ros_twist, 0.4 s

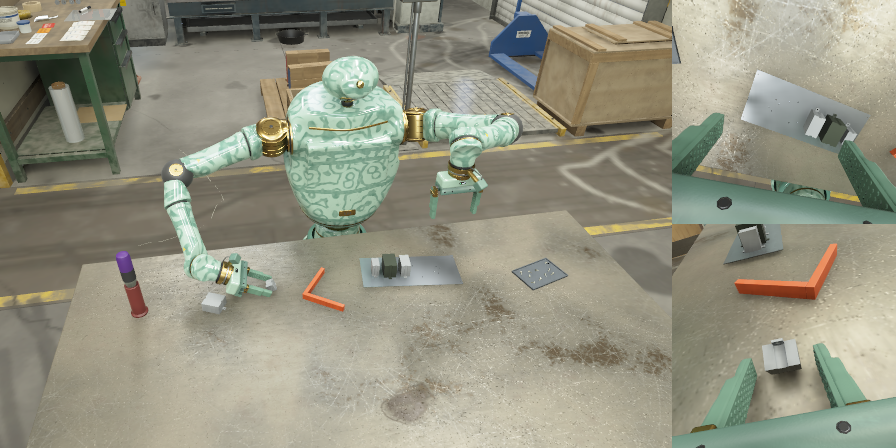R 429 -311 16, 9 89 -44, 100 -10 0, 55. L 512 216 279, 0 0 -100, 0 -100 0, 110. Base. Camera 1582 -351 1090, -79 17 -59, 21 98 1

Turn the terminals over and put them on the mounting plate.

right_twist: {linear: {x: 0.000, y: 0.001, z: 0.000}, angular: {x: 0.00, y: 0.00, z: 0.00}}
right_gripper: {position: 0.015}
left_twist: {linear: {x: 0.000, y: 0.000, z: 0.000}, angular: {x: 0.00, y: 0.00, z: 0.00}}
left_gripper: {position: 0.110}
cmd_vel: {linear: {x: 0.000, y: 0.000}, angular: {z: 0.000}}
